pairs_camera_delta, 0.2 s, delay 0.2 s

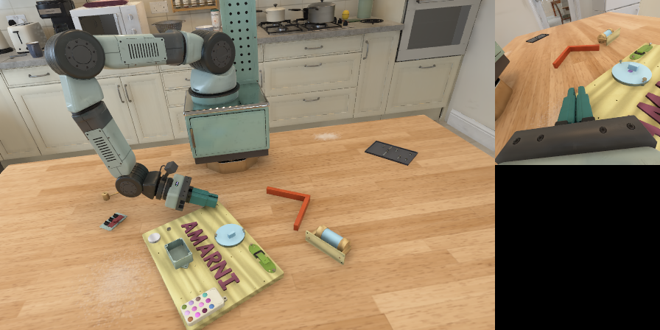R -98 101 854, 95 27 17, -1 55 -83, 6. Camera 575, -7 -84 -54

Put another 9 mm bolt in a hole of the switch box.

position x=-7 y=+6 z=-44 rotation rx=+9.7 ry=-3.5 rz=+12.3 grip=-6
